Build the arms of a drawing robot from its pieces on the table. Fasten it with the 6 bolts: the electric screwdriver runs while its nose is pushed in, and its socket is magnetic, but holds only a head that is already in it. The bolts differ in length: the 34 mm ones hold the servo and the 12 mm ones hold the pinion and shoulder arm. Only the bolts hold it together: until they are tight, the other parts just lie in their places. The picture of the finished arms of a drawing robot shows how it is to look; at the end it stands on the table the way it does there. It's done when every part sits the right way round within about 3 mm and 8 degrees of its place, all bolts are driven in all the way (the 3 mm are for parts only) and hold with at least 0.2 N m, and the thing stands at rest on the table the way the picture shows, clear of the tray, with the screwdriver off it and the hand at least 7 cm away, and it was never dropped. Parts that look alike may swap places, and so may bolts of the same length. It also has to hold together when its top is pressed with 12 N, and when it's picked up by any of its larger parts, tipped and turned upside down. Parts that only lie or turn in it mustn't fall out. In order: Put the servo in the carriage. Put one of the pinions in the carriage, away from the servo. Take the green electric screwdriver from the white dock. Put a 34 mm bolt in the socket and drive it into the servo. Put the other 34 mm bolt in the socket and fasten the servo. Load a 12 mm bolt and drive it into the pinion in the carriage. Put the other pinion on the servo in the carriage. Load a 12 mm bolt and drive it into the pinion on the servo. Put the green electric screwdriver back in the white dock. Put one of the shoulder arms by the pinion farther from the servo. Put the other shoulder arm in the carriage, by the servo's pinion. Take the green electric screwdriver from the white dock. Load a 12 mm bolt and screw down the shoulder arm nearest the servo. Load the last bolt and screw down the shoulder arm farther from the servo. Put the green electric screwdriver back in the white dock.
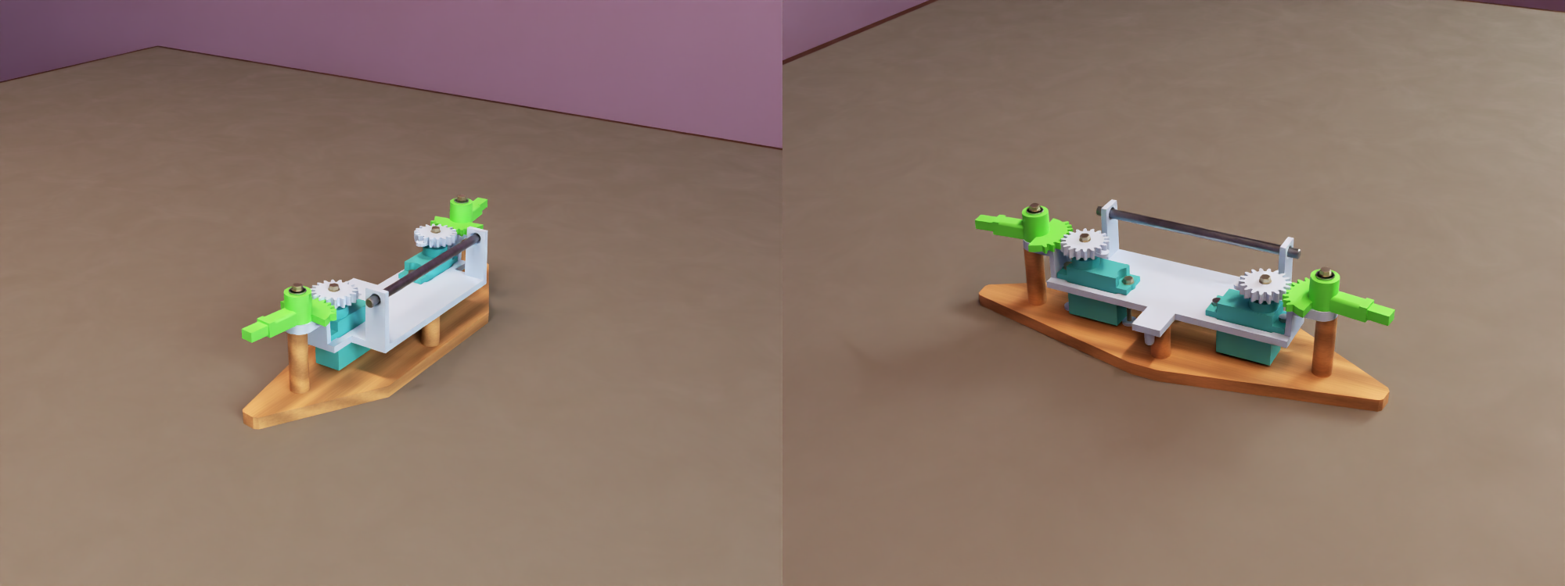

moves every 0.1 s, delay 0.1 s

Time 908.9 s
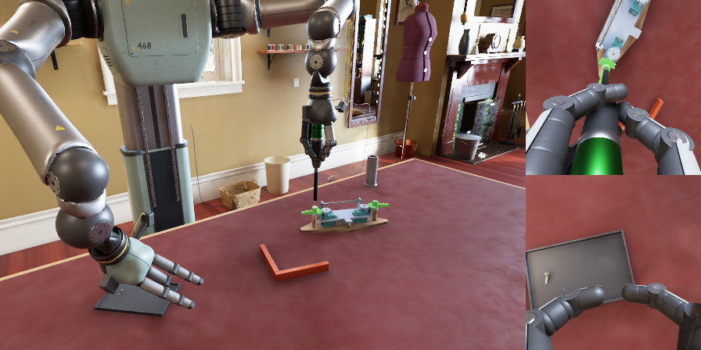C520 R442613390514587548596500471015t500483629i523600631m500515630r477600631e388510401 L537570466502600496554496416022t500510644i523504640m500470648r477503640e559473533

hold
hold
hold
hold
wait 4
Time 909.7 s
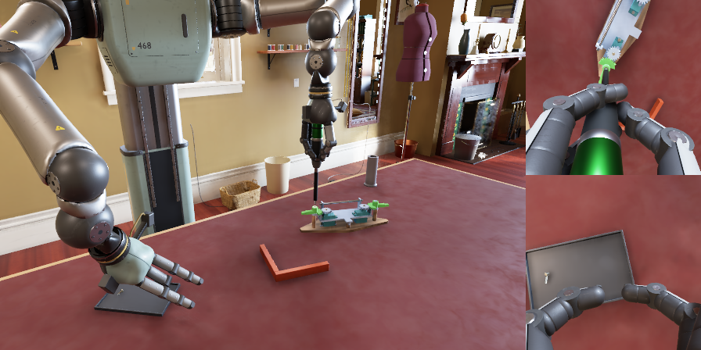C520 R442613390514587548596500471015t500483629i523600631m500515630r477600631e388510401 L537570466502600496554496416022t500510644i523504640m500470648r477503640e559473533

hold
hold
hold
hold
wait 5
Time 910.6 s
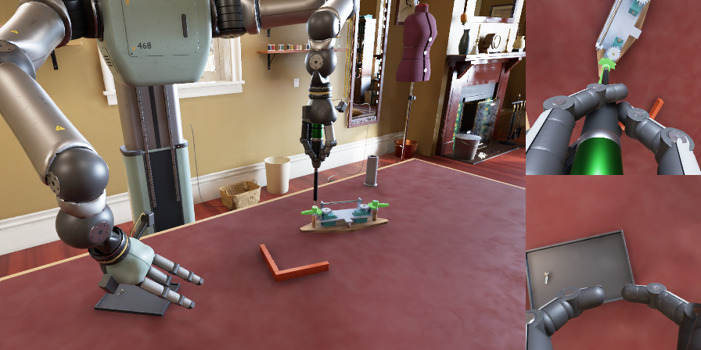C520 R442613390514587548596500471015t500483629i523600631m500515630r477600631e388510401 L537570466502600496554496416022t500510644i523504640m500470648r477503640e559473533

hold
hold
hold
hold
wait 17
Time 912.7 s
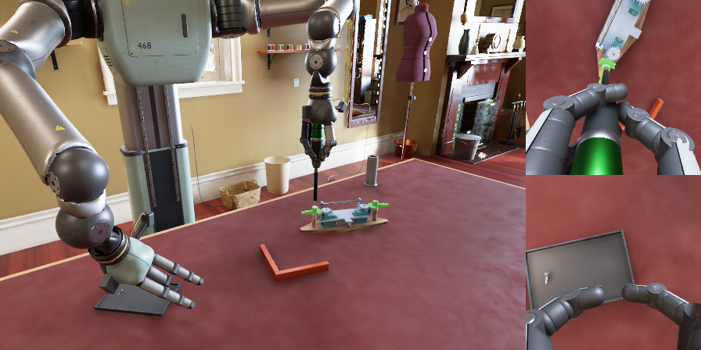C520 R442613390514587548596500471015t500483629i523600631m500515630r477600631e388510401 L537570466502600496554496416022t500510644i523504640m500470648r477503640e559473533

hold
hold
hold
hold
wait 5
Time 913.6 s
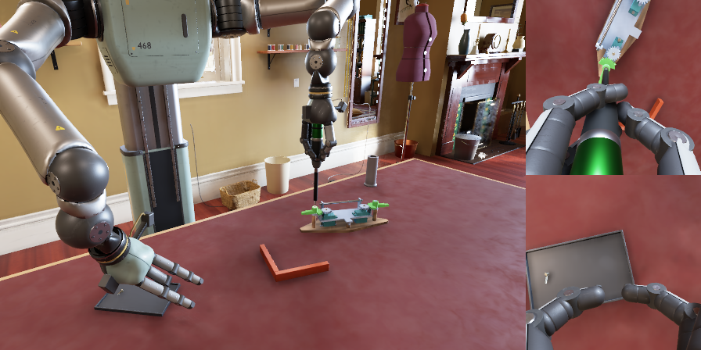C520 R442613390514587548596500471015t500483629i523600631m500515630r477600631e388510401 L537570466502600496554496416022t500510644i523504640m500470648r477503640e559473533

hold
hold
hold
hold
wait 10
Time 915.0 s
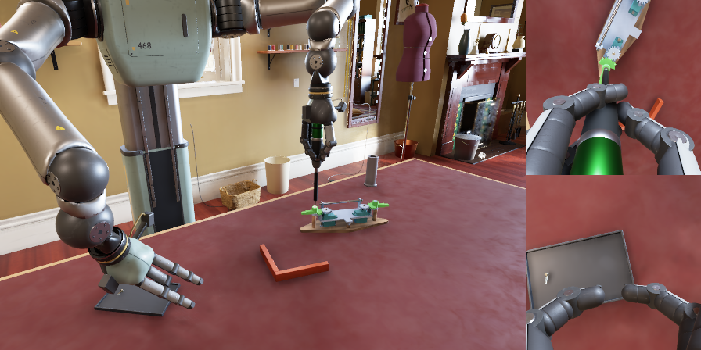C520 R442613390514587548596500471015t500483629i523600631m500515630r477600631e388510401 L537570466502600496554496416022t500510644i523504640m500470648r477503640e559473533

hold
hold
hold
hold
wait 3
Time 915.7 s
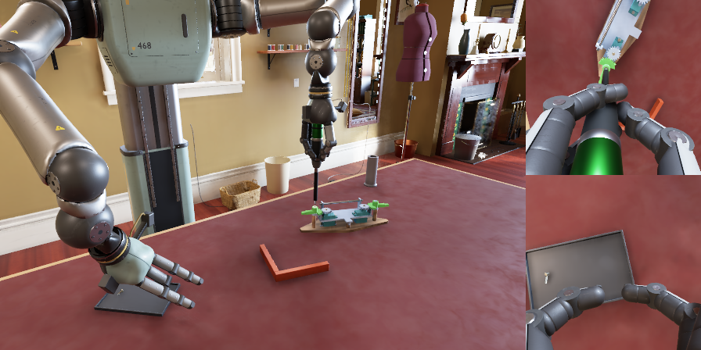C520 R442613390514587548596500471015t500483629i523600631m500515630r477600631e388510401 L537570466502600496554496416022t500510644i523504640m500470648r477503640e559473533

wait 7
Lt500477488
hold
hold
hold
hold
hold
hold
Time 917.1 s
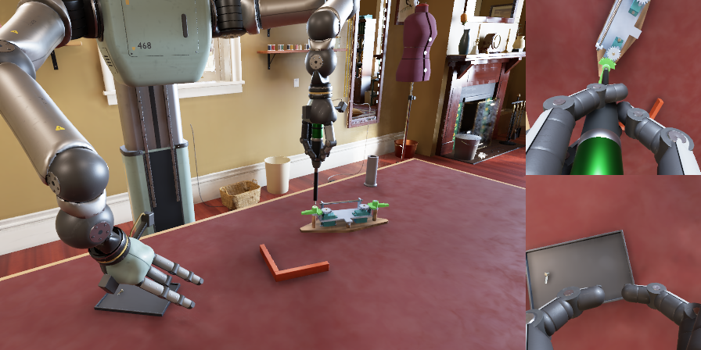C520 R442613390514587548596500471015t500483629i523600631m500515630r477600631e388510401 L537570466502600496554496416022t500510645i523504640m500470648r477503640e559473533

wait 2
Lt500477487
hold
L500499501500500501500
L500500501
hold
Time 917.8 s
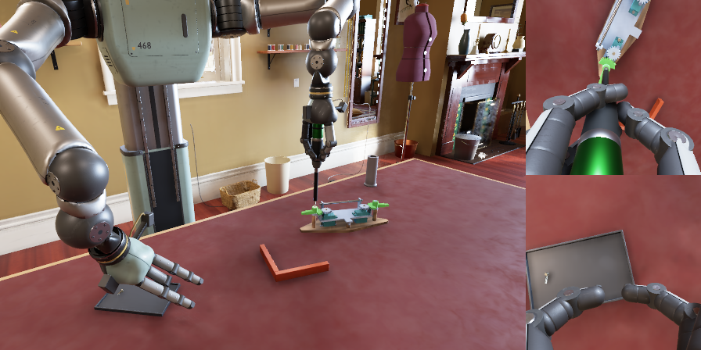C520 R442613390514587548596500471015t500483629i523600631m500515630r477600631e388510401 L537570466501600496554497416022t500510645i523504640m500470648r477503640e559473534

L499500501
L499500501
L498500501
L498500501
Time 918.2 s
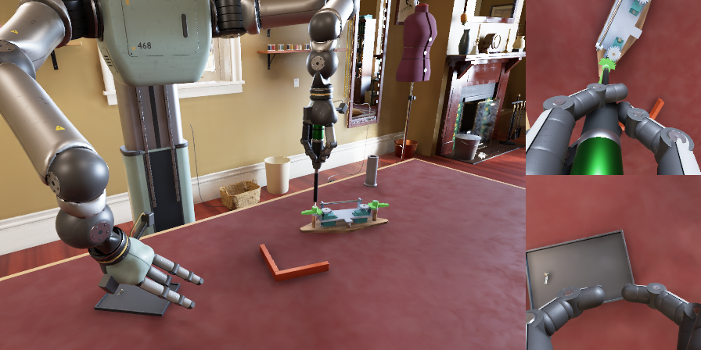C520 R442613390514587548596500471015t500483629i523600631m500515630r477600631e388510401 L537571466501600497554497416022t500510645i523504640m500470648r477503640e559473533

L499500501
L499501501
L499501501
L499501500
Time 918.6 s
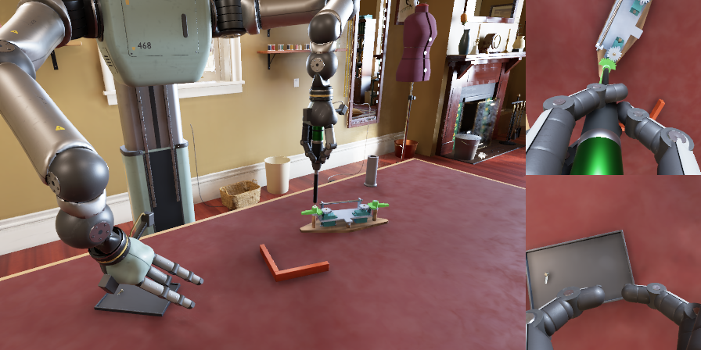C520 R442613390514587548596500471015t500483629i523600631m500515630r477600631e388510401 L537572466501600497554497416022t500510645i523504640m500470648r477503640e559474533

L499501500
L499498501
hold
hold
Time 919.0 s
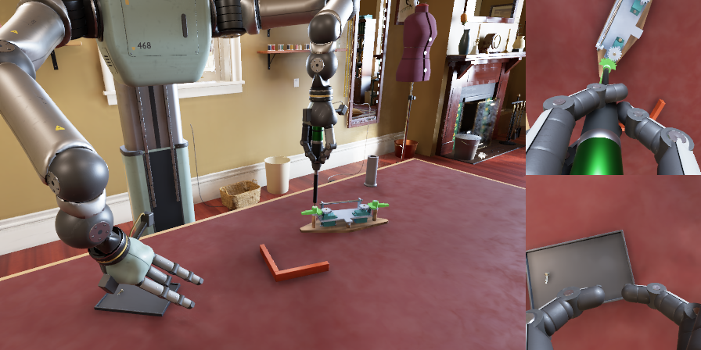C520 R442613390514587548596500471015t500483629i523600631m500515630r477600631e388510401 L537572466501600497554497416022t500510644i523504640m500470648r477503640e559474533

hold
hold
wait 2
L498499499
L496499498
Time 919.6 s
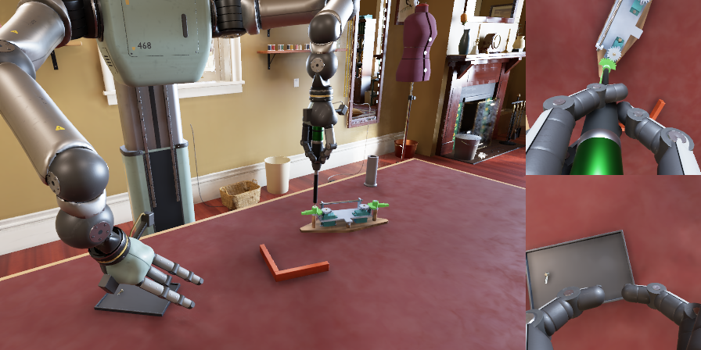C520 R442613390514587548596500471015t500483629i523600631m500515630r477600631e388510401 L537572466501600497554497416022t500510644i523504640m500470648r477503640e559474533

hold
L498500500
L500499501
L503498502
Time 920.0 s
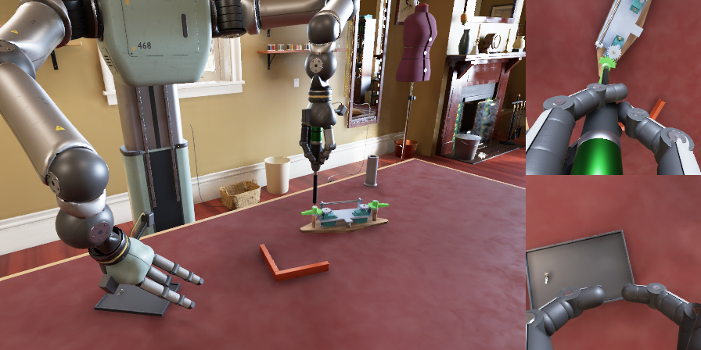C520 R442613390514587548596500471015t500483629i523600631m500515630r477600631e388510401 L536572466501600497554497416022t500510644i523504640m500470648r477503640e559474532

L504498503
L502499502
L498500501
L494500501
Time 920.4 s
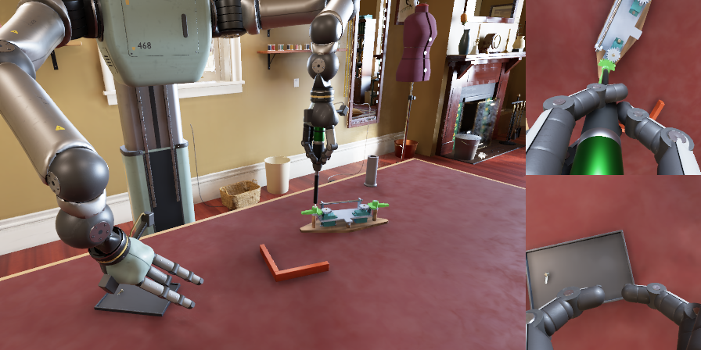C520 R442613390514587548596500471015t500483629i523600631m500515630r477600631e388510401 L537572466501600497554497416022t500510644i523504640m500470648r477503640e559474533

L494499501
L496499501
L499499500
L502500498
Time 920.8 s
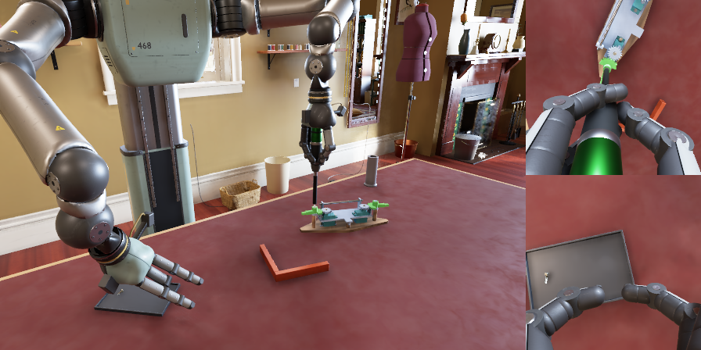C520 R442613390514587548596500471015t500483629i523600631m500515630r477600631e388510401 L536573466501600496554496416022t500510644i523504640m500470648r477503640e559474533

L503500498
hold
L499499501500500500500
L497499502
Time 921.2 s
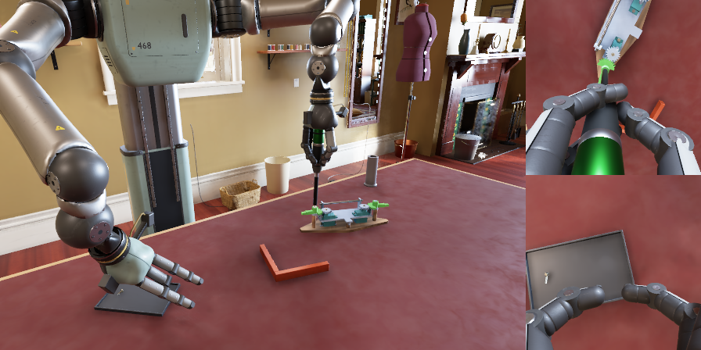C520 R442613390514587548596500471015t500483629i523600631m500515630r477600631e388510401 L537573466501600497554497416022t500510644i523504640m500470648r477503640e559475532

L497499502
hold
hold
hold
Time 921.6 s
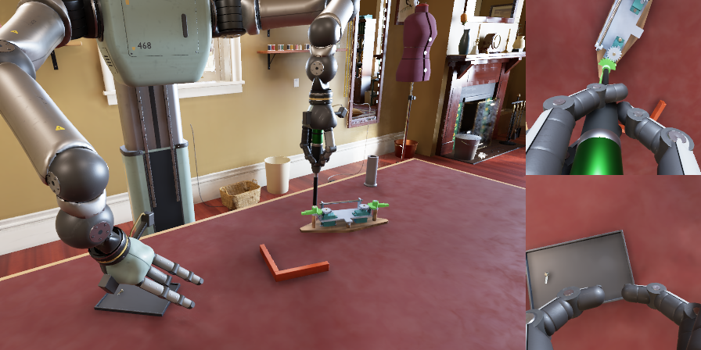C520 R442613390514587548596500471015t500483629i523600631m500515630r477600631e388510401 L536574466501600497554497416022t500510644i523504640m500470648r477503640e559475532

Le501540506
L499499501
L501502504m500538485r500501499
L500503502
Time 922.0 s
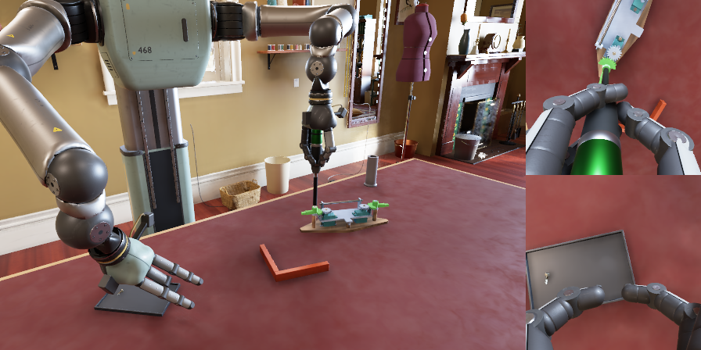C520 R442613390514587548596500471015t500483629i523600631m500515630r477600631e386511401 L536574466501600496554497416022t500510644i523504640m500470648r477503640e560485535

L499504501
L499504501
L499504502r500500501
L499505502t500477487m500539485
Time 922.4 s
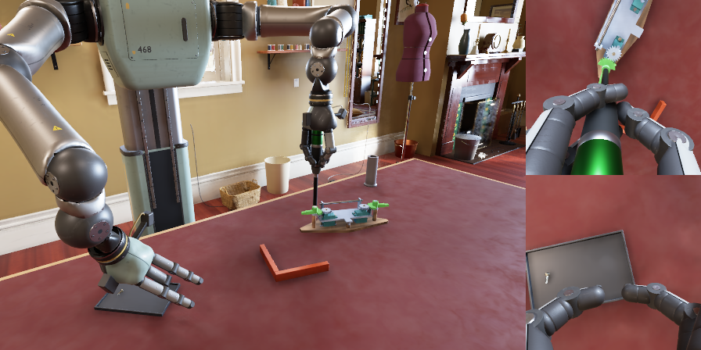C520 R442613390514587548596500471015t500483629i523600631m500515630r477600631e387511401 L536575466501600497554497416022t500510644i523504640m500470648r477503640e560485535

hold
L499504502
L499505502
hold
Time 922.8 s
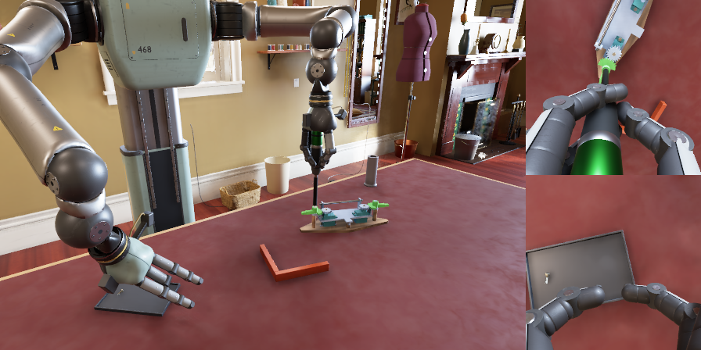C520 R442613390514587548596500471015t500483629i523600631m500515630r477600631e387511401 L536575466501600497554497416022t500510644i523504640m500470648r477503641e560486534

L499505502
hold
L500505502
L500506502
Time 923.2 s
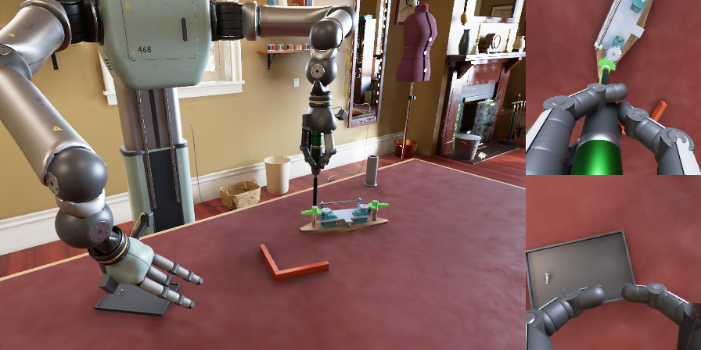C520 R442613390514587548596500471015t500483629i523600631m500515630r477600631e387511401 L536575466501600497554497416022t500510644i523504640m500470648r477503641e560486534

hold
hold
hold
hold
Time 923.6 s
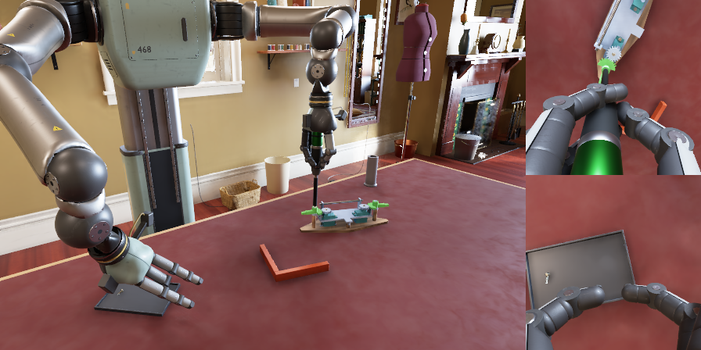C520 R442613390514587548596500471015t500483629i523600631m500515630r477600631e387511401 L536575466501600497554497416022t500510644i523504640m500470648r477503641e559486534

Lr500499500
Lt500477487
hold
L499506503
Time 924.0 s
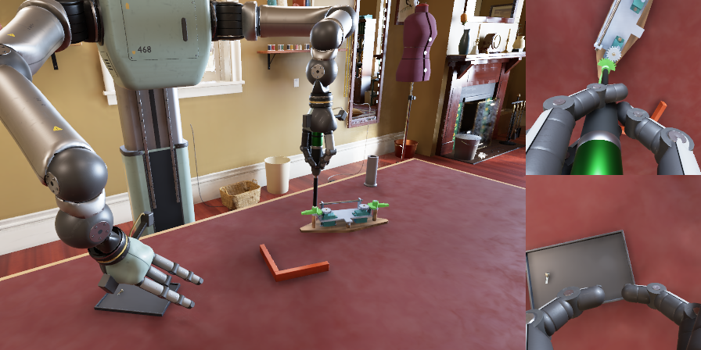C520 R442613390514587548596500471015t500483629i523600631m500515630r477600631e387511401 L536576466501600497554497416022t500510644i523504640m500470648r477503641e559486534

Lm500538486r500501500
hold
hold
Lm500539485r500501499
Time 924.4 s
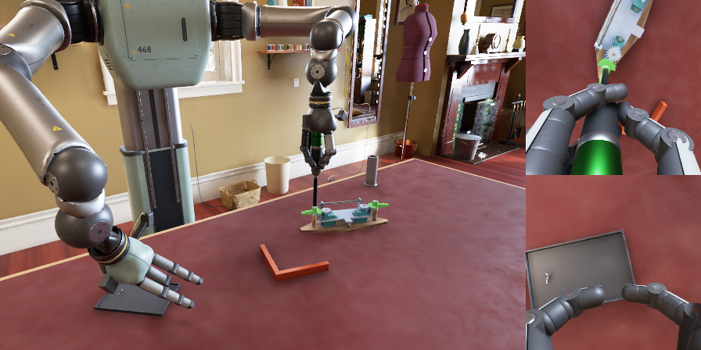C520 R442613390514587548596500471015t500483629i523600631m500515630r477600631e387511401 L536576466501600497554497416022t500510644i523504640m500470648r477503641e560486534

hold
hold
hold
L499506502
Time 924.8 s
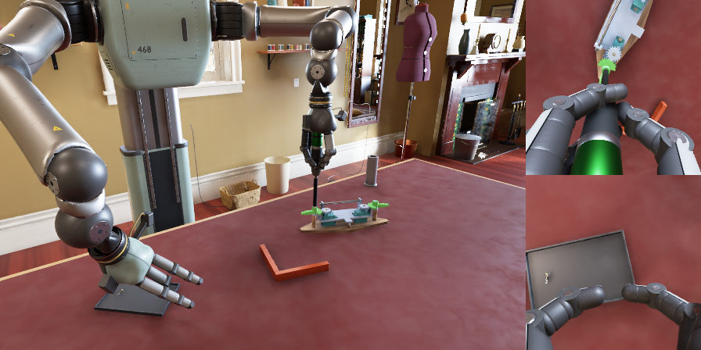C520 R442613390514587548596500471015t500483629i523600631m500515630r477600631e387511401 L536576466501600497554497416022t500510644i523504640m500470648r477504640e560486534

Lr500499501
hold
hold
hold
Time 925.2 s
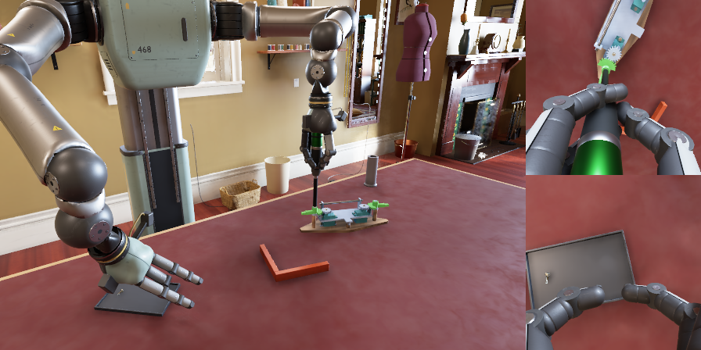C520 R442613390514587548596500471015t500483629i523600631m500515630r477600631e387511401 L536576466501600497554497416022t500510644i523504640m500470648r477503641e559486534

hold
hold
hold
L500506502
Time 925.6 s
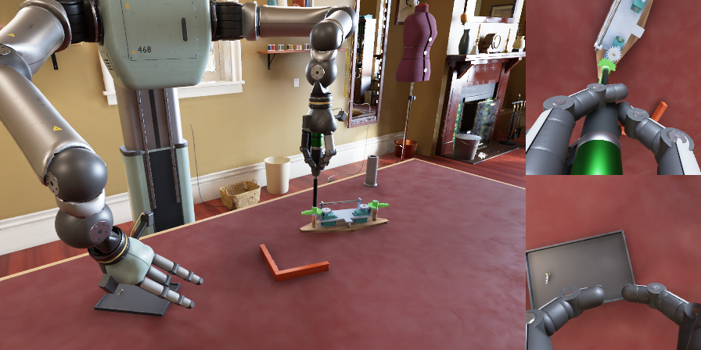C520 R442613390514587548596500471015t500483629i523600631m500515630r477600631e387511401 L536576466501600497554497416022t500510644i523504640m500470648r477503641e559486534

hold
hold
hold
hold
